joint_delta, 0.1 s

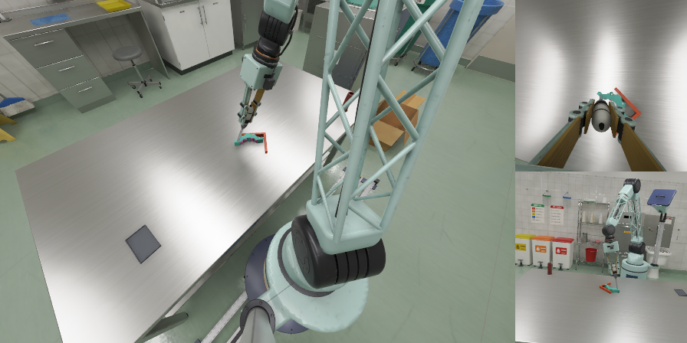R joints 20 21 126 32 36 123, 602 -94 172, 12 29 -95, 21 -94 -26, 34. Torso joints 8. Base. Head -30 56. Camera 42 174 666, 48 -28 -83, -50 -86 0

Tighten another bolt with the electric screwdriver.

R536509508562516410466 B500500500
